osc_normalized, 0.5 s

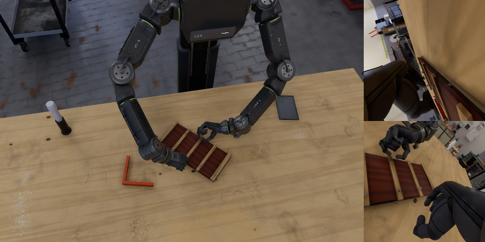R 563 -228 78, 0 0 -100, 12 99 0, 12, tips 14 22 90, 14 56 92, 5 36 62, -8 34 55, -18 33 50. L 436 -106 42, 42 -80 -43, 90 44 5, 4, tips 14 -27 90, 15 -52 92, 6 -37 62, -8 -34 55, -18 -33 50. Base. Camera 1075 -312 1200, -54 10 -84, 18 98 1

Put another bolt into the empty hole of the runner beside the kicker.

[0.000, 0.000, 0.000, 0.000, 0.000, 0.000, 0.71, 0.000, 0.000, 0.000, 0.000, 0.000, 0.000, 0.000, 0.000, 0.000, 0.000, 0.000, 0.000, 0.000, 0.000, 0.000, -0.073, 0.261, 0.061, 0.004, 0.311, 0.364, 0.90, 0.000, 0.000, 0.000, 0.000, 0.000, 0.000, 0.000, 0.000, 0.000, 0.000, 0.000, 0.000, 0.000, 0.000, 0.000, 0.000, 0.000, 0.000]
